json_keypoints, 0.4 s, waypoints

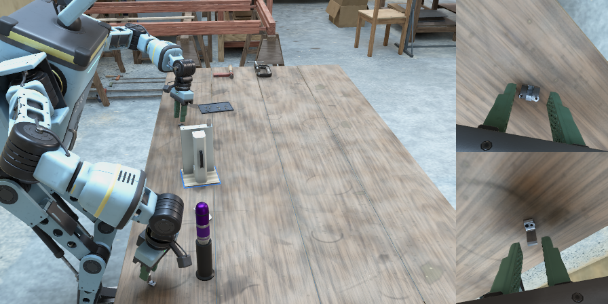R 363 -559 42, -30 17 -94, -49 -87 0, 25. L 392 327 46, -14 -9 -99, -54 84 0, 40. Base. Camera 533 -1383 831, 3 87 -49, 100 -4 -1
{"right": {"points": [399.2, -579.2, 155.1, 374.2, -538.9, 42.5, 352.2, -578.4, 42.4]}, "left": {"points": [409.0, 337.6, 164.6, 375.7, 351.7, 46.4, 408.1, 301.5, 46.4]}, "base": [0.0, 0.0, 0.000]}

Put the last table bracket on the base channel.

{"right": {"points": [395.5, -578.7, 129.1, 370.4, -538.4, 16.6, 348.4, -578.0, 16.5]}, "left": {"points": [409.1, 337.6, 164.5, 375.8, 351.7, 46.3, 408.1, 301.4, 46.3]}, "base": [0.0, -0.1, 0.000]}
